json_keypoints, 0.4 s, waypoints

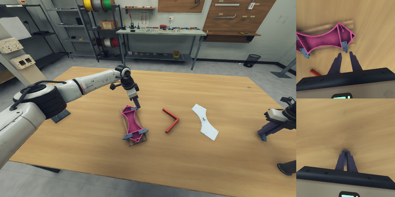R 422 -661 18, 0 -1 -100, -46 -89 1, 10. L 609 71 63, 7 -20 -98, 94 34 0, 33. Base. Head 0 44. Camera 152 0 558, 72 0 -69, 0 -100 0
{"right": {"points": [422.3, -660.1, 138.5, 429.3, -647.9, 18.4, 415.7, -674.3, 18.6]}, "left": {"points": [600.4, 95.0, 179.9, 633.9, 80.0, 62.6, 584.2, 62.0, 62.6]}, "base": [0.0, 0.0, 0.000], "head": [-0.002, 0.766]}

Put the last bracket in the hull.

{"right": {"points": [427.6, -640.1, 178.9, 428.7, -622.1, 59.8, 416.8, -638.2, 59.0]}, "left": {"points": [589.1, 84.4, 226.1, 624.3, 64.9, 109.6, 568.6, 60.8, 106.9]}, "base": [0.1, 0.0, 0.000]}
